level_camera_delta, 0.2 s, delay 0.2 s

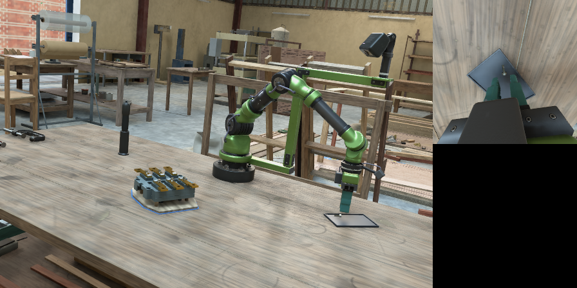R 473 490 1342, 0 100 0, 26 0 97, 23. Camera 532, 2 23 97, 99 -10 0

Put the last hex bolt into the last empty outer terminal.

R500502500500500500497
